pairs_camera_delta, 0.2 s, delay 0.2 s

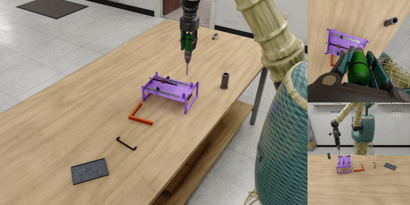R 172 -281 1399, 3 80 60, 88 26 -39, 35. Base. Camera 946, -3 -79 -61

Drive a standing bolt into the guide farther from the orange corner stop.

position x=-19 y=+17 z=+28 rotation rx=+0.3 ry=+0.2 rz=-0.3 grip=-10 | base forward=+0 left=+0 turn_left=+0.0
